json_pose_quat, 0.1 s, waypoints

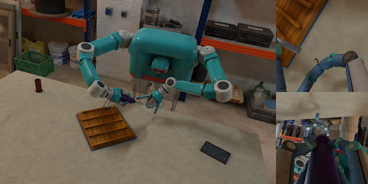R 426 -139 183, -60 62 -51, -80 -40 45, 29, tips 0 -21 123, 21 0 123, 0 21 122, -21 0 122. L 321 -30 89, 27 -60 -75, -91 -41 0, 0, tips 0 5 111, 88 0 115, 0 -5 111, -83 0 118. Base. Camera 1486 69 915, -84 -12 -53, -21 97 12
{"right": {"position": [0.426, -0.139, 0.183], "rotation": [0.060, -0.678, 0.544, 0.491], "gripper": 0.029, "thumb": [0.000, -0.021, 0.123], "index": [0.021, 0.000, 0.123], "middle": [0.000, 0.021, 0.122], "ring": [-0.021, 0.000, 0.122]}, "left": {"position": [0.321, -0.030, 0.089], "rotation": [0.189, 0.787, -0.508, 0.295], "gripper": 0.000, "thumb": [0.000, 0.005, 0.111], "index": [0.088, 0.000, 0.115], "middle": [0.000, -0.005, 0.111], "ring": [-0.083, 0.000, 0.118]}, "base": [0.000, 0.000, 0.000]}

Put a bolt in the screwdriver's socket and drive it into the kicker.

{"right": {"position": [0.409, -0.131, 0.190], "rotation": [0.013, -0.606, 0.653, 0.454], "gripper": 0.014, "thumb": [0.000, 0.004, 0.108], "index": [-0.012, -0.004, 0.101], "middle": [0.001, -0.011, 0.100], "ring": [0.012, -0.004, 0.099]}, "left": {"gripper": 0.001, "thumb": [0.000, 0.003, 0.110], "index": [0.088, 0.000, 0.116], "middle": [0.000, 0.001, 0.106]}}
